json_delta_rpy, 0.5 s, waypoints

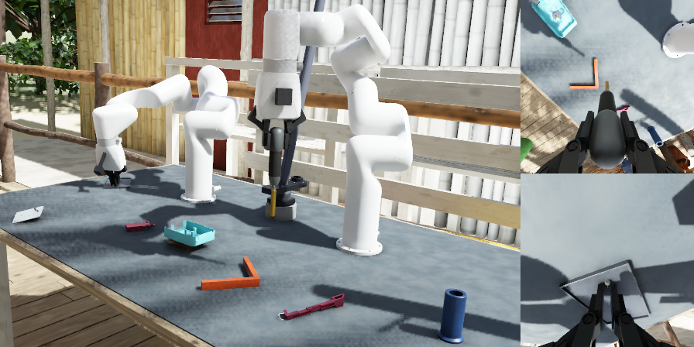R 184 -666 31, -23 -12 -97, 46 -89 0, 9. L 371 270 328, 0 0 -100, -82 58 0, 35. Camera 1287 1016 518, -74 -64 -22, -66 75 4

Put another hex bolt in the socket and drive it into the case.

{"right": {"position": {"x": 0.2, "y": -0.2, "z": -1.4}, "grip": 0.00}, "left": {"position": {"x": 0.0, "y": 0.0, "z": 1.0}, "grip": 0.00}}
